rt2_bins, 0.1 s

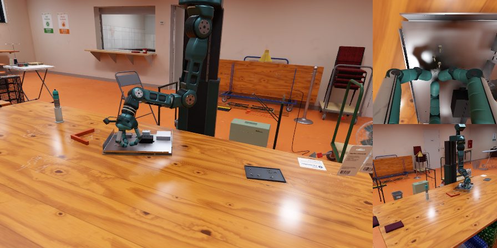R 345 -260 21, 0 0 -100, -96 28 0, 15, tips 0 -16 137, 14 8 136, -14 8 137. Base. Camera 1263 180 494, -93 -17 -34, -19 98 5

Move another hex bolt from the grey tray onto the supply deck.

0 128 129 137 128 128 128 229 128 128 128 128 128 128 128 128 128 128 128 128
